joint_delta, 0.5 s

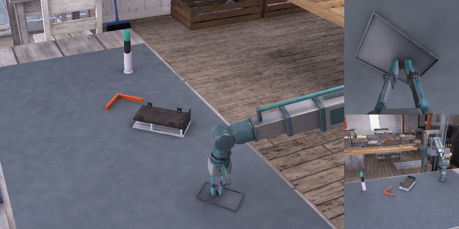R joints 19 75 85 85 0 -75 86, 626 -197 18, 1 0 -100, 97 -25 1, 14. Torso joints 680. Base. Camera 1311 812 1097, -38 -76 -54, -90 43 2

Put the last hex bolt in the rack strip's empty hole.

R537516503503591458431504 B500500500
